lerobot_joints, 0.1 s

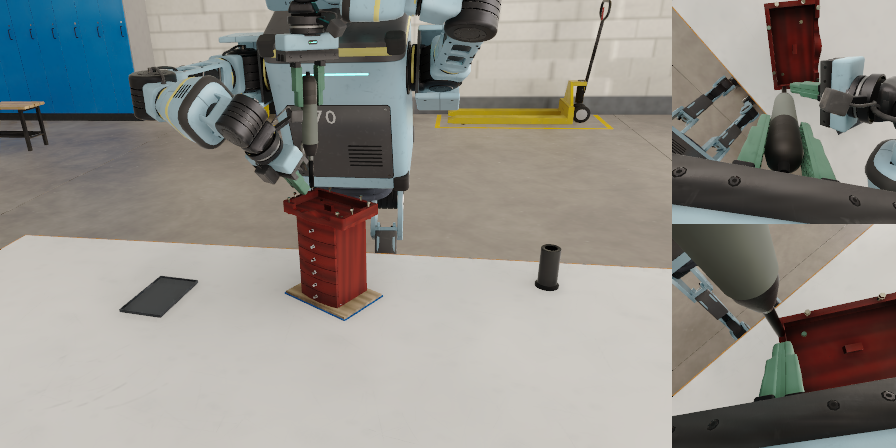R joints 113 20 -93 81 -50 86 90, 438 -12 221, -55 33 -77, 51 86 0, 0. L joints 138 15 -84 98 -67 97 -54, 407 4 391, 3 -2 -100, 65 -76 4, 32. Torso joints 431. Base. Camera 1450 275 575, -90 -20 -38, -20 98 -4
{"right_j1.pos": 112.9, "right_j2.pos": 19.7, "right_j3.pos": -92.7, "right_j4.pos": 81.1, "right_j5.pos": -50.4, "right_j6.pos": 86.1, "right_j7.pos": 89.6, "right_grip.pos": 0, "left_j1.pos": 138.2, "left_j2.pos": 14.9, "left_j3.pos": -83.9, "left_j4.pos": 98.3, "left_j5.pos": -66.5, "left_j6.pos": 96.9, "left_j7.pos": -53.5, "left_grip.pos": 29, "t1.pos": 430.5, "forward.pos": 0.0, "left.pos": 0.0, "turn_left.pos": 0.0}

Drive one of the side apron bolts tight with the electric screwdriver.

{"right_j1.pos": 112.9, "right_j2.pos": 19.6, "right_j3.pos": -92.8, "right_j4.pos": 81.0, "right_j5.pos": -50.6, "right_j6.pos": 86.1, "right_j7.pos": 89.6, "right_grip.pos": 0, "left_j1.pos": 137.7, "left_j2.pos": 15.2, "left_j3.pos": -84.1, "left_j4.pos": 98.8, "left_j5.pos": -66.8, "left_j6.pos": 96.3, "left_j7.pos": -53.7, "left_grip.pos": 20, "t1.pos": 430.0, "forward.pos": -0.1, "left.pos": 0.0, "turn_left.pos": 0.0}
